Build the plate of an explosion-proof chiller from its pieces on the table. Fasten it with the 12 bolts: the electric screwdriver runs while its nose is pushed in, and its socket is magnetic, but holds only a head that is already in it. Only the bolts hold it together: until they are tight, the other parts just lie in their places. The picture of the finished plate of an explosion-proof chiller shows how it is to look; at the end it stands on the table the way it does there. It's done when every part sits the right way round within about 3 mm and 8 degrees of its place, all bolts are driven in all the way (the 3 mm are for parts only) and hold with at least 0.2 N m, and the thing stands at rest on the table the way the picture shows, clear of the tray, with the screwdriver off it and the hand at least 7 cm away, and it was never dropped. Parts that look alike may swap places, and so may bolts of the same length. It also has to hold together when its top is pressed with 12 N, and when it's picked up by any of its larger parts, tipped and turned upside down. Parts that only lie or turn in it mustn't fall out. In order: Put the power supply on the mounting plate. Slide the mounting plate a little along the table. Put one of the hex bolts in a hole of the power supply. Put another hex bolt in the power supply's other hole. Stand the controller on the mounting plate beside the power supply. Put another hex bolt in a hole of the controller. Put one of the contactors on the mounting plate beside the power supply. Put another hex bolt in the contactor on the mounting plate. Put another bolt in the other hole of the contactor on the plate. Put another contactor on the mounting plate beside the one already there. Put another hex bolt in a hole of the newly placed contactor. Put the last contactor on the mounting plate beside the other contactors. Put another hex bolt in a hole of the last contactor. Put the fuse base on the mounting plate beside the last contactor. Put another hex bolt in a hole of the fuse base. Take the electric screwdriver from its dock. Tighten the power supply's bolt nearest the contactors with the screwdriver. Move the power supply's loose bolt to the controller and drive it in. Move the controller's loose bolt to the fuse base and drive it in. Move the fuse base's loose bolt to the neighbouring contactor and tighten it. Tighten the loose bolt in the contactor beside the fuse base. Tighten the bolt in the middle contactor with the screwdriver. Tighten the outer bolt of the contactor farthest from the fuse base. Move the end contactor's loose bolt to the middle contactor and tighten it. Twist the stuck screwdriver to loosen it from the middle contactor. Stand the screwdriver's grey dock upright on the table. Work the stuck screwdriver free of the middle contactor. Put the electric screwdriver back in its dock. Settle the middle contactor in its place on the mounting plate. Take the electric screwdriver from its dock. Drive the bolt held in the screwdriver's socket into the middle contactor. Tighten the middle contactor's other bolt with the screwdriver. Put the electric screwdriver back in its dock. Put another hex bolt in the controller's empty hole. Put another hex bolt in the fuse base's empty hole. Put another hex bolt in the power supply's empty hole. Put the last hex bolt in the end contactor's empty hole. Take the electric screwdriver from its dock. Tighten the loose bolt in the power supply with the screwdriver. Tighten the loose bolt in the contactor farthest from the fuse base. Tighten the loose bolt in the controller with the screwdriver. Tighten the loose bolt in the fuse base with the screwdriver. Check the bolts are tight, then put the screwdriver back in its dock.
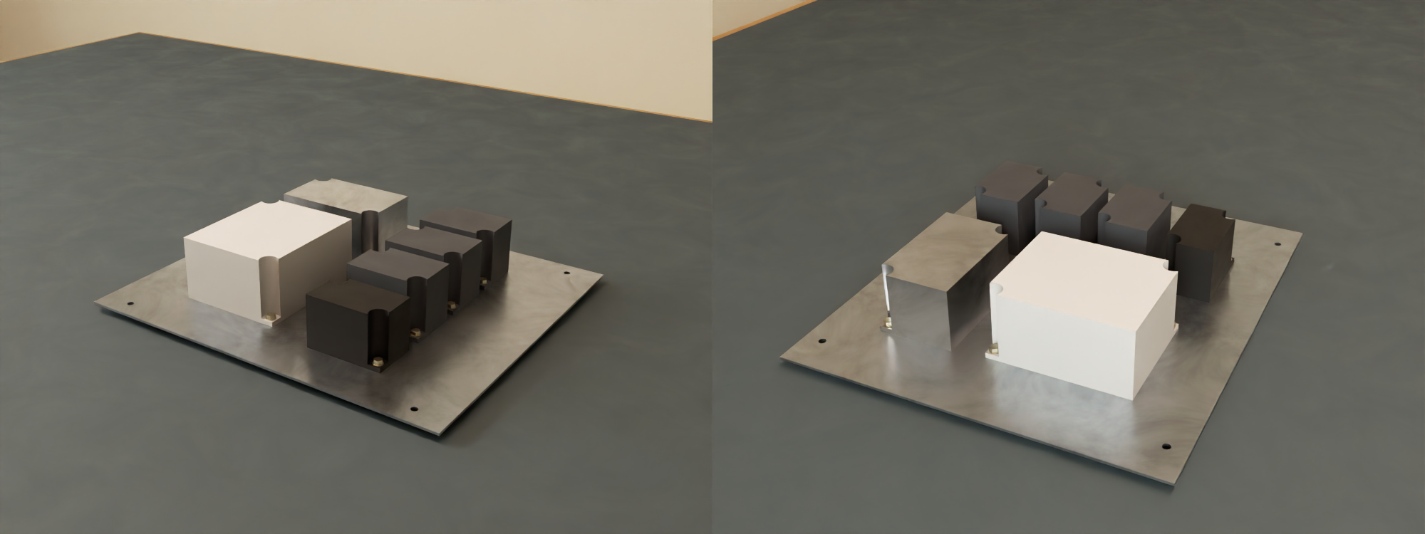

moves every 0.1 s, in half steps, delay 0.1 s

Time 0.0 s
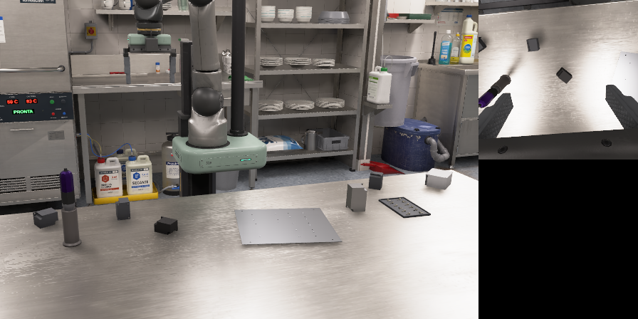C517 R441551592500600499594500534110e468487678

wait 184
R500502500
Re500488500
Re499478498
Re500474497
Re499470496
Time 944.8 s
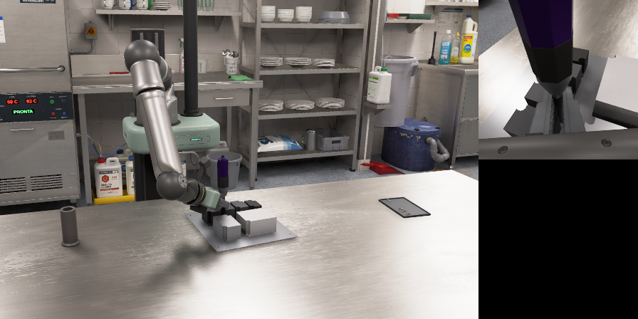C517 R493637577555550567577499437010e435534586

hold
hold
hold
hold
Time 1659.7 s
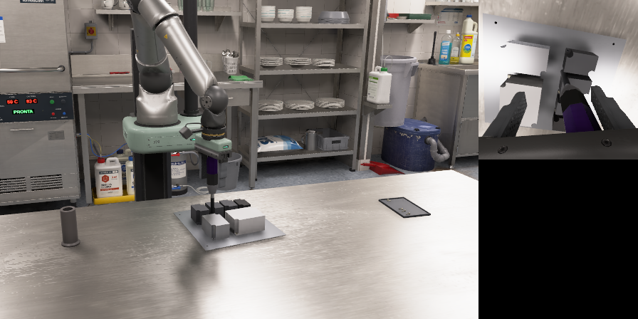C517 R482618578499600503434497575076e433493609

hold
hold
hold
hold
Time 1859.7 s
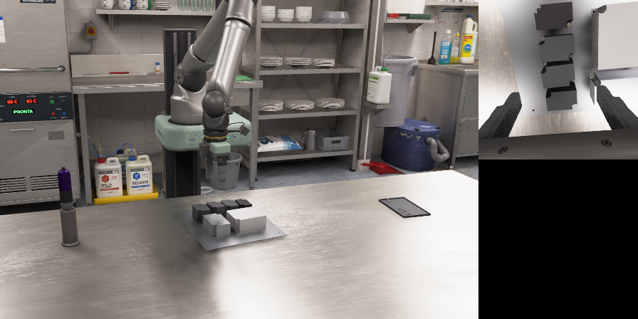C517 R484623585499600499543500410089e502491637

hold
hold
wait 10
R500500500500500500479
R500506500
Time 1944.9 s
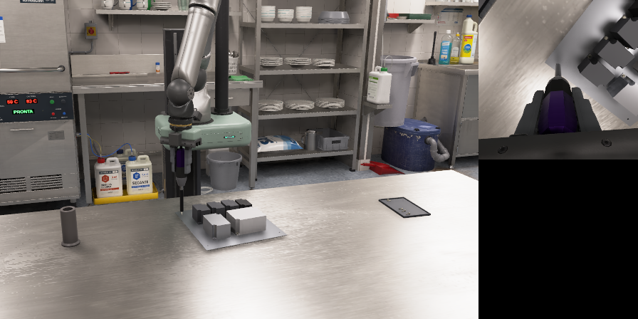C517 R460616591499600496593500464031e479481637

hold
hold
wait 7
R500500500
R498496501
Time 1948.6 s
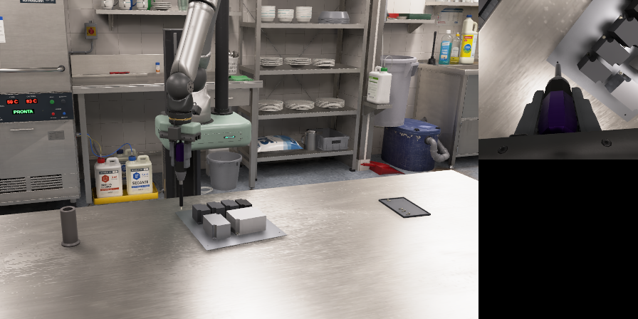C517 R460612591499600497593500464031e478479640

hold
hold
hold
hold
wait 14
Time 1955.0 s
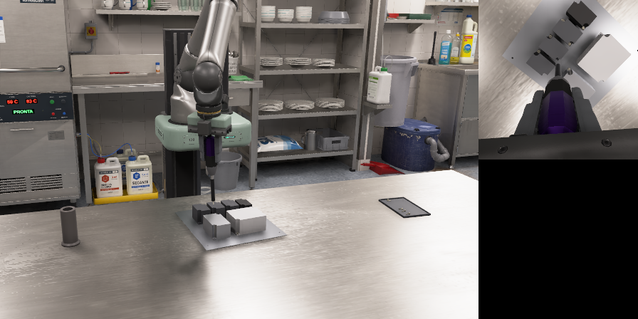C517 R483602573504600507594499467031e490484637

hold
hold
hold
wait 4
R500504500
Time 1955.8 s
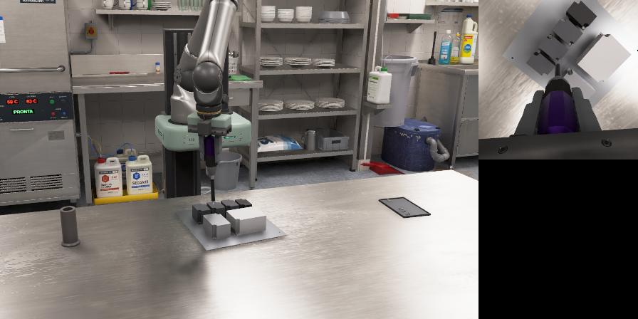C517 R483602573504600507594499467031e490484637

R500514500
R500528503
R500540503
R500542503
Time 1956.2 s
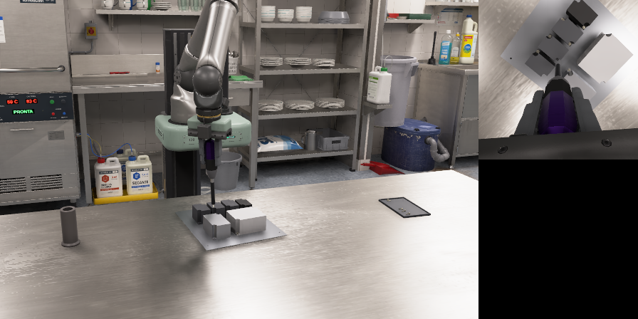C517 R483605574504600507594499467031e490486636

R500536506
R501526507
R501514504
R501508504
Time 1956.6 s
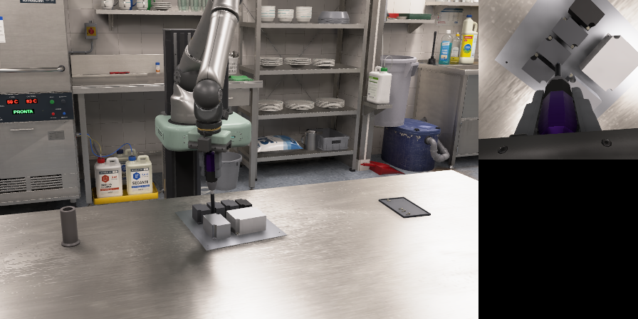C517 R483614574504600507594499467031e491489631

R500506503
R500504500
R500502500
hold
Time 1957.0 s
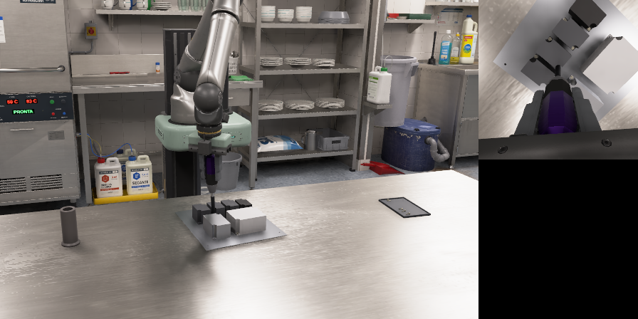C517 R483616575504600507594499467031e491490631

hold
hold
hold
hold
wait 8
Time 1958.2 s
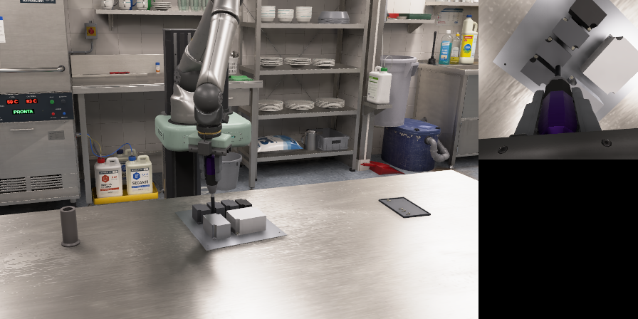C517 R483616575504600507594499467031e491490631

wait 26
R501500502498500501500
hold
R503500503498500501500
R501500504497500500500
R501500504497500500500
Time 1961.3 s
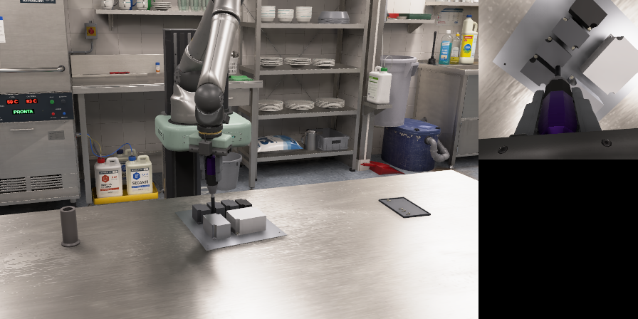C517 R484616575503600506594499467031e492490631

R500500503498500501500
hold
R500498500
hold
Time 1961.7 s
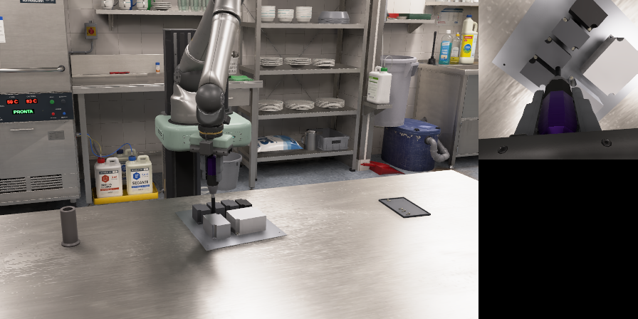C517 R484617576502600504594499467031e492490632

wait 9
R500500500
hold
R500500500
R500500500
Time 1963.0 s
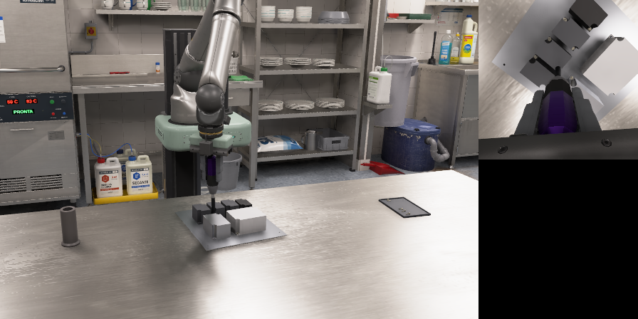C517 R484617576502600505594499467031e492490632

R500502500
hold
hold
R500502503
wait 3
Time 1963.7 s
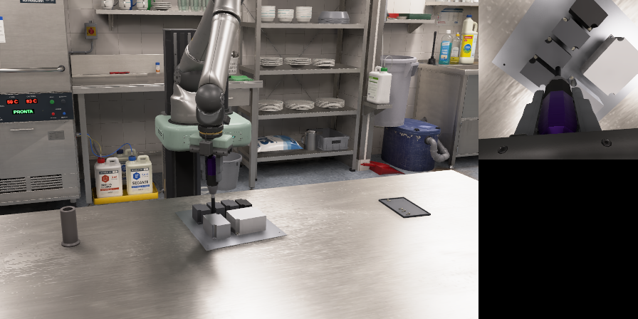C517 R484617576503600504594499467031e492490632

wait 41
R500502500
hold
R500504500
R500506500
hold
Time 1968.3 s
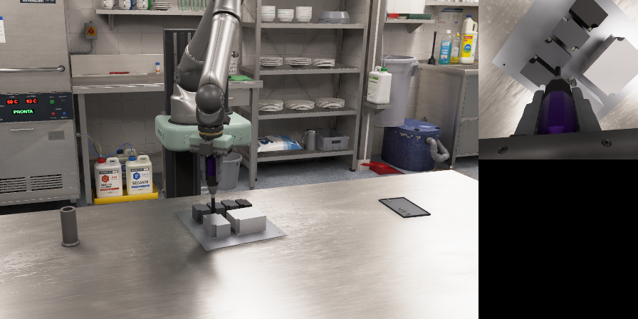C517 R484617576503600504594499467031e492490632

R500506500
hold
hold
R500504503
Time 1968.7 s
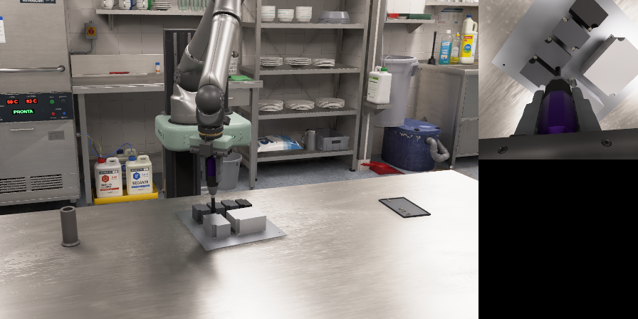C517 R484617576503600505594499467031e492490631

hold
hold
hold
hold
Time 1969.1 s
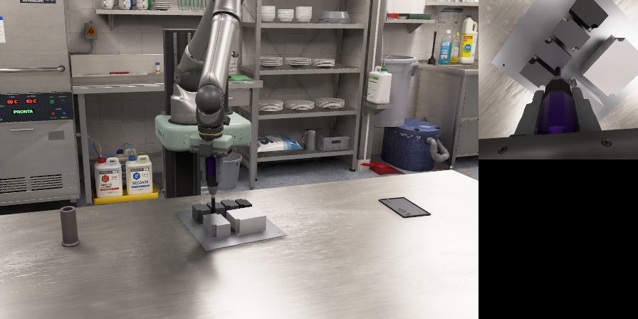C517 R484617576503600504594499467031e492490631

hold
hold
R500504500
hold
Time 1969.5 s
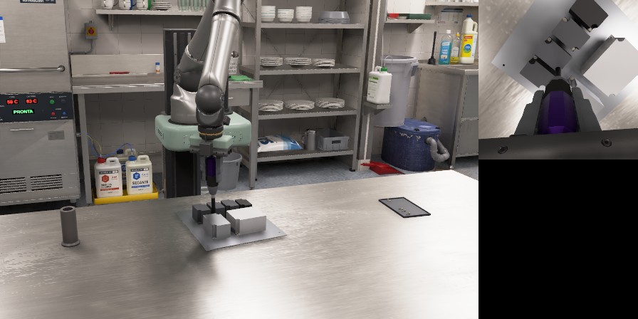C517 R484617576503600504594499467031e492490631

hold
hold
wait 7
R500502500
R500500500
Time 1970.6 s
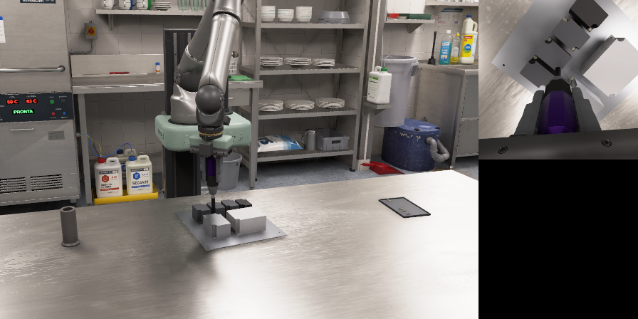C517 R484617576503600504594499467031e492490631

hold
hold
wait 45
R498504501
hold
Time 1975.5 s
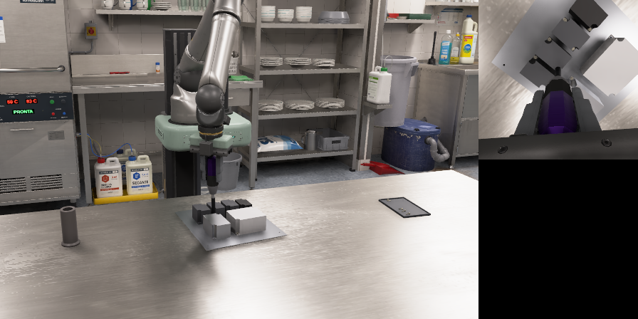C517 R484617576503600504594499467031e492490631

R500506500
hold
R500506500
hold
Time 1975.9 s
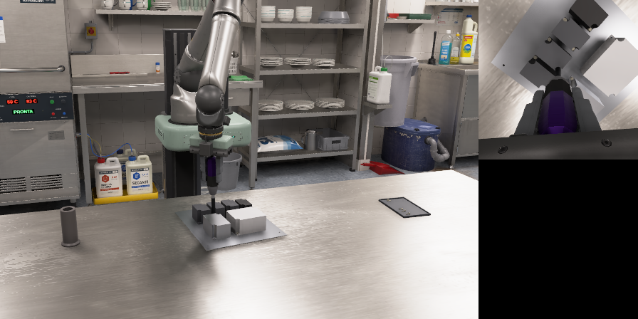C517 R484617576503600505594499467031e492490631

R500506500
hold
hold
hold
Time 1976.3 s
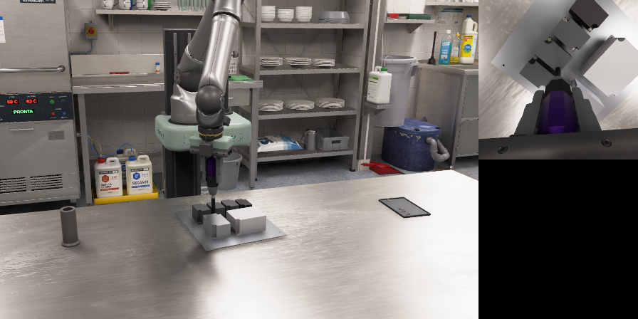C517 R484618576503600505594499467031e492490631

hold
hold
hold
hold
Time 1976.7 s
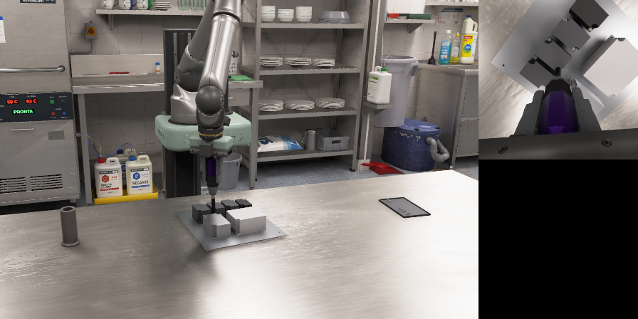C517 R484618576503600505594499467031e492490631

hold
hold
hold
hold
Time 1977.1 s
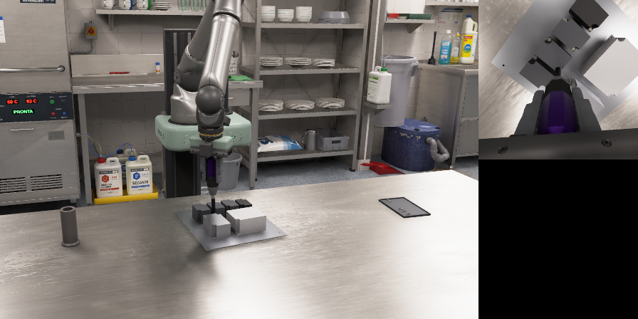C517 R484618576503600505594499467031e492490631

hold
hold
hold
hold
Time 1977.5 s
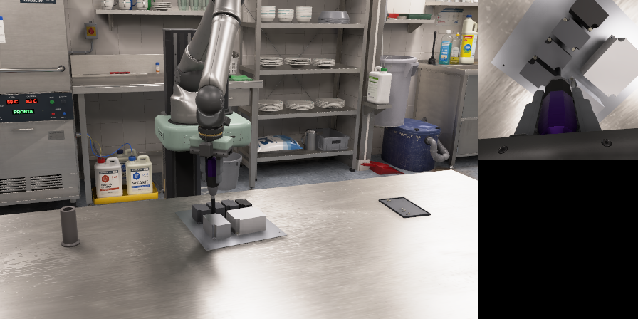C517 R484618576503600505594499467031e492490631

hold
hold
R500502500
R500500500
hold
R499500498
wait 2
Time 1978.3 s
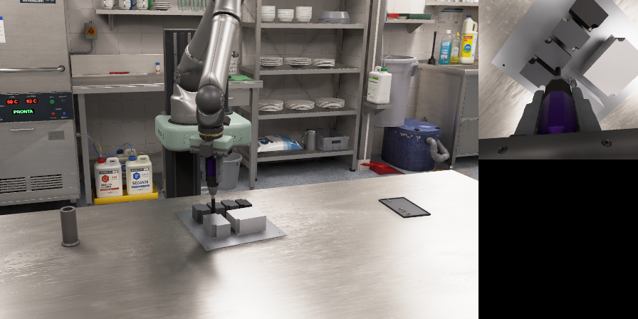C517 R484617576503600505594499467031e492490631

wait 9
R500500500
hold
R500498500
R500496500
R499494498
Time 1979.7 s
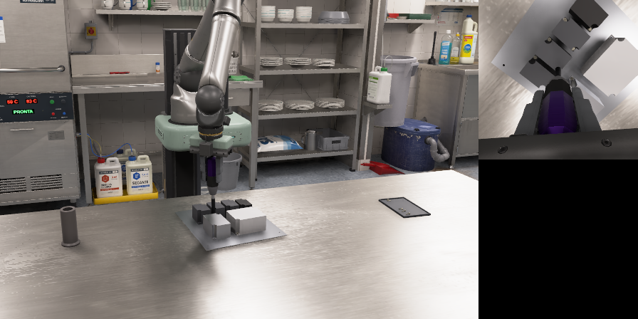C517 R484617576503600505594499467031e492490631

R499492498
R500492500
hold
R498498501
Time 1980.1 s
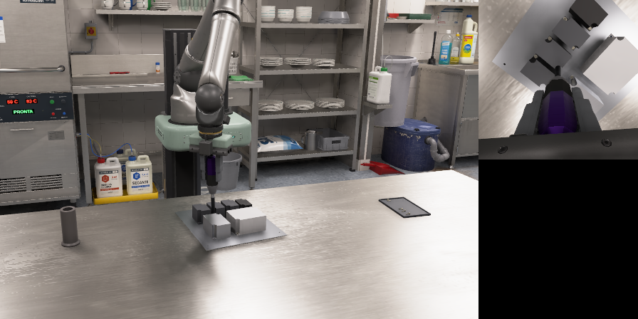C517 R484616576502600505594499467031e492490632

hold
R500498500
hold
hold
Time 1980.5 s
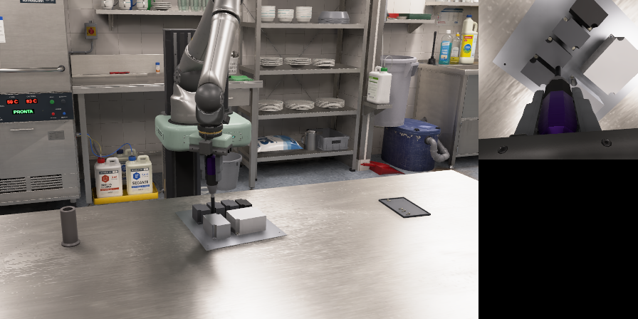C517 R484616576503600504594499467031e492489632

hold
hold
hold
hold
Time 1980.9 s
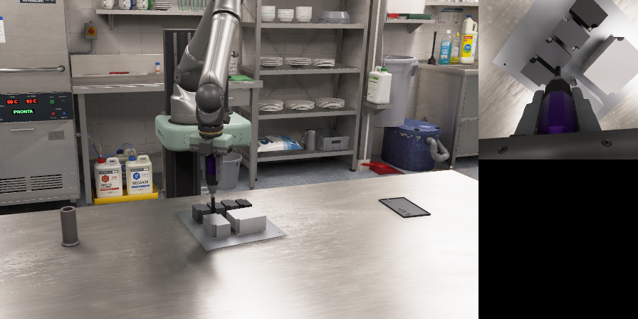C517 R484616576502600505594499467031e492490632

hold
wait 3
R500496500
hold
R500496500
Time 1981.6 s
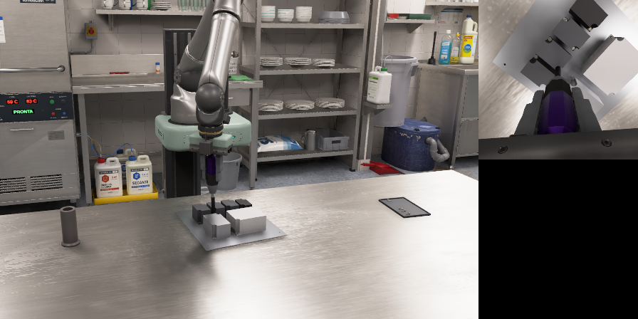C517 R484616576502600505594499467031e492489632

hold
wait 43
R500496500
R500494497
R499490496502500499500
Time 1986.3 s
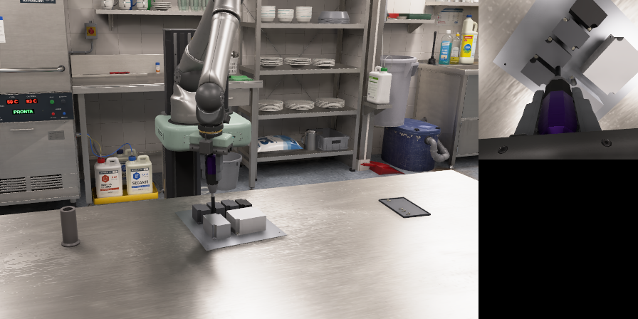C517 R484616576502600505594499467031e492489632

R498484494503500497500
R498474494
R499466493503500500500
R499458493
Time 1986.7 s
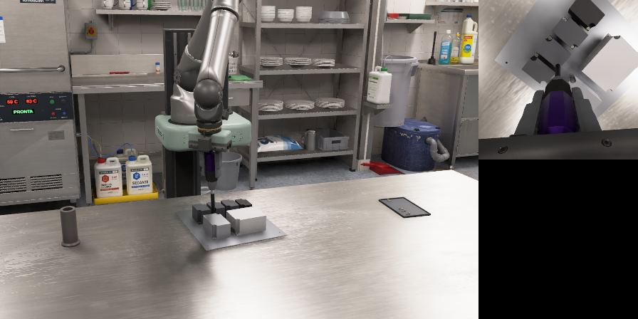C517 R483612575504600506594499467031e491488633

R496456495
R497462500
R500474500
R502488499
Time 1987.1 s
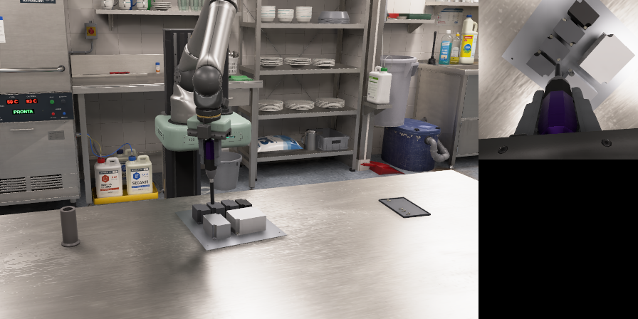C517 R483604574503600507594499467031e489485637

R500494500
hold
hold
hold
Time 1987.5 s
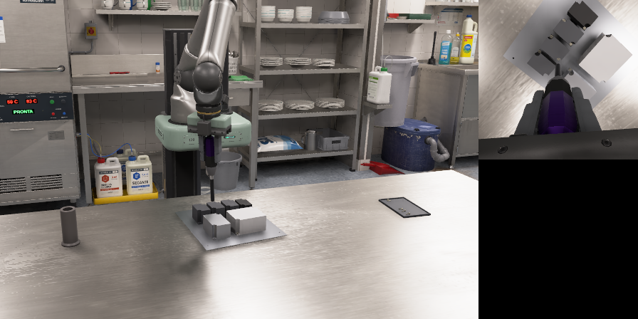C517 R483602574503600507594499467031e489484637

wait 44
R500506500
R500516500
R501528502e512514487
R503538500
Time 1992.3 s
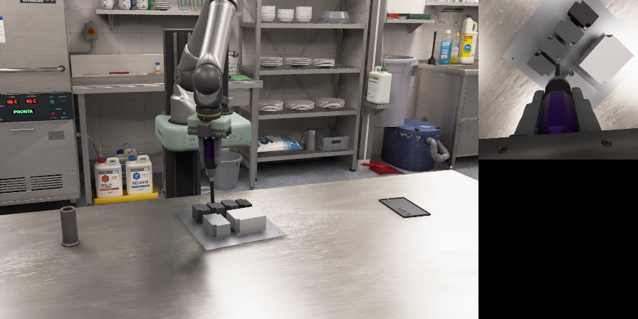C517 R483604574503600507594499467031e489485636

R503540503
R500536506
R501528507
R501520504
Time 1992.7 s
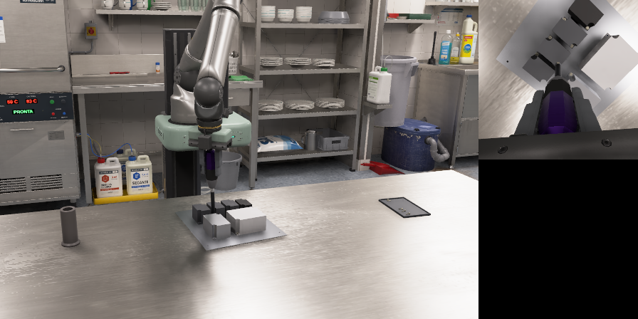C517 R483614575503600507594499467031e492490632

R500512503
R501506502
R501502502
R502502499
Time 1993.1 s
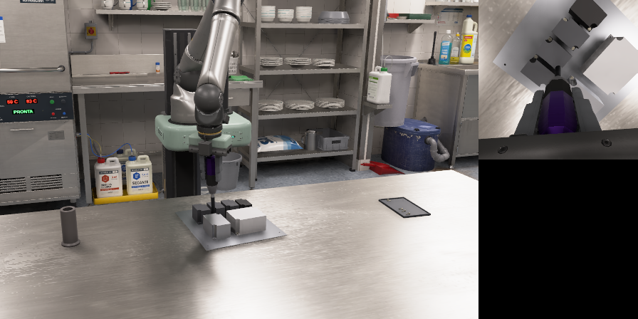C517 R484616575503600507594499467031e492491631

R500502500
R500502500
hold
R500502500
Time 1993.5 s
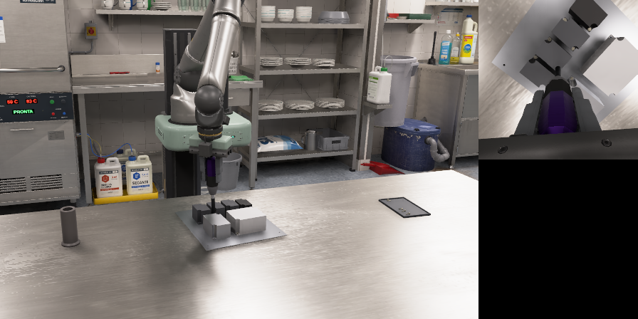C517 R484617575503600507594499467031e492491630

hold
hold
hold
hold
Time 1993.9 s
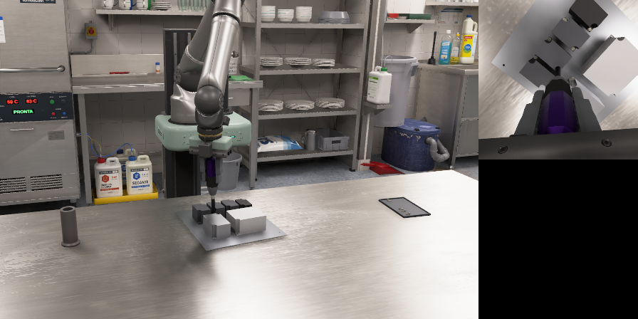C517 R484618575503600507594499467031e492491630

hold
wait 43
R500502500
hold
R500504500
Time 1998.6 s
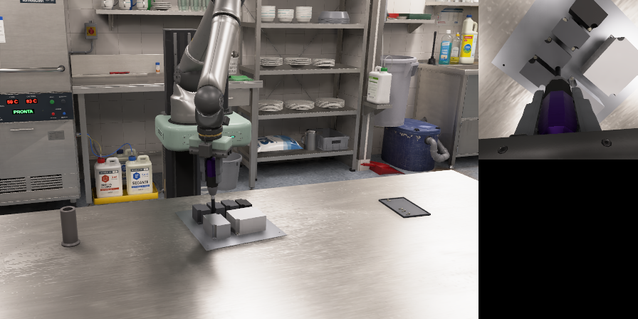C517 R484618575503600507594499467031e492491630

hold
R500506500
hold
R501506502
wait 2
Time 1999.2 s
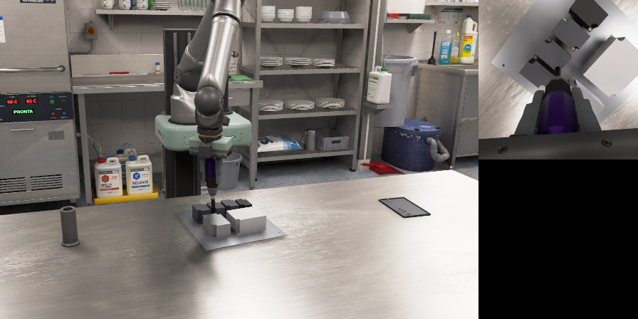C517 R484618575503600507594499467031e492491630

hold
R500506500
hold
hold
